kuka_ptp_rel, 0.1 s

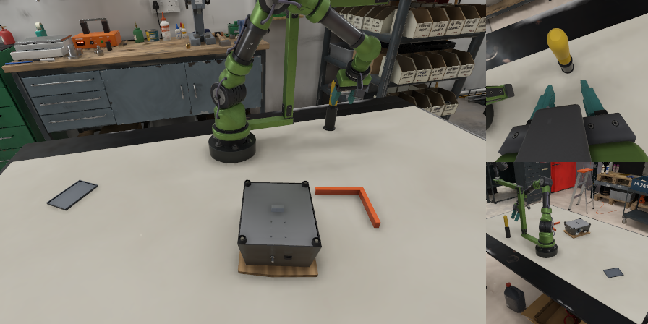R joints -35 27 45 105 -6 69 -120, 18 399 151, -50 7 -87, 14 99 0, 52. Camera 825 -128 505, -82 16 -56, 22 97 -4

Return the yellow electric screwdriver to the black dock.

END
